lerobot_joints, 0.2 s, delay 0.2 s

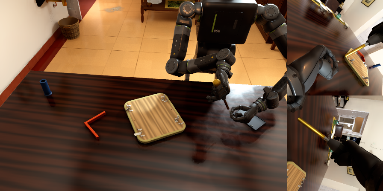R joints 43 9 -46 108 -21 -94 -13, 551 -113 244, 47 -70 -54, 85 52 7, 0, tips 15 58 117, 23 47 122, 5 41 119, -10 39 73, -22 37 70. L joints 45 38 -68 85 125 -21 13, 497 18 101, -21 -94 -27, -97 16 17, 0, tips 18 -39 106, 19 -52 108, 7 -44 65, -10 -42 58, -22 -41 53. Torso joints 307. Base. Camera 1300 -330 943, -73 -8 -68, -11 99 -1
{"right_j1.pos": 43.3, "right_j2.pos": 9.3, "right_j3.pos": -46.2, "right_j4.pos": 107.6, "right_j5.pos": -20.7, "right_j6.pos": -94.4, "right_j7.pos": -12.5, "right_grip.pos": 0, "right_thumb_x.pos": 15.5, "right_thumb_y.pos": 58.4, "right_thumb_z.pos": 117.0, "right_index_x.pos": 23.2, "right_index_y.pos": 46.8, "right_index_z.pos": 122.3, "right_middle_x.pos": 4.9, "right_middle_y.pos": 41.1, "right_middle_z.pos": 118.7, "right_ring_x.pos": -9.9, "right_ring_y.pos": 38.7, "right_ring_z.pos": 73.2, "right_little_x.pos": -21.9, "right_little_y.pos": 36.8, "right_little_z.pos": 70.2, "left_j1.pos": 44.9, "left_j2.pos": 38.2, "left_j3.pos": -68.2, "left_j4.pos": 84.7, "left_j5.pos": 124.9, "left_j6.pos": -20.6, "left_j7.pos": 13.3, "left_grip.pos": 0, "left_thumb_x.pos": 17.9, "left_thumb_y.pos": -38.9, "left_thumb_z.pos": 105.8, "left_index_x.pos": 19.1, "left_index_y.pos": -51.9, "left_index_z.pos": 108.0, "left_middle_x.pos": 6.8, "left_middle_y.pos": -44.3, "left_middle_z.pos": 64.9, "left_ring_x.pos": -9.8, "left_ring_y.pos": -42.2, "left_ring_z.pos": 57.7, "left_little_x.pos": -21.6, "left_little_y.pos": -40.7, "left_little_z.pos": 52.5, "t1.pos": 307.4, "forward.pos": 0.0, "left.pos": 0.0, "turn_left.pos": 0.0}

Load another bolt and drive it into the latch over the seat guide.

{"right_j1.pos": 42.1, "right_j2.pos": 8.4, "right_j3.pos": -47.3, "right_j4.pos": 106.4, "right_j5.pos": -22.2, "right_j6.pos": -93.5, "right_j7.pos": -11.0, "right_grip.pos": 0, "right_thumb_x.pos": 18.1, "right_thumb_y.pos": 63.7, "right_thumb_z.pos": 114.4, "right_index_x.pos": 20.1, "right_index_y.pos": 38.2, "right_index_z.pos": 118.1, "right_middle_x.pos": 5.0, "right_middle_y.pos": 42.3, "right_middle_z.pos": 119.5, "right_ring_x.pos": -9.9, "right_ring_y.pos": 40.6, "right_ring_z.pos": 65.7, "right_little_x.pos": -20.9, "right_little_y.pos": 39.0, "right_little_z.pos": 59.7, "left_j1.pos": 44.0, "left_j2.pos": 38.0, "left_j3.pos": -67.4, "left_j4.pos": 85.1, "left_j5.pos": 126.1, "left_j6.pos": -19.4, "left_j7.pos": 14.8, "left_grip.pos": 0, "left_thumb_x.pos": 17.9, "left_thumb_y.pos": -42.0, "left_thumb_z.pos": 104.4, "left_index_x.pos": 19.5, "left_index_y.pos": -48.2, "left_index_z.pos": 105.9, "left_middle_x.pos": 6.8, "left_middle_y.pos": -44.3, "left_middle_z.pos": 65.5, "left_ring_x.pos": -9.9, "left_ring_y.pos": -42.2, "left_ring_z.pos": 57.4, "left_little_x.pos": -21.3, "left_little_y.pos": -40.7, "left_little_z.pos": 52.6, "t1.pos": 307.6, "forward.pos": 0.0, "left.pos": 0.0, "turn_left.pos": 0.0}
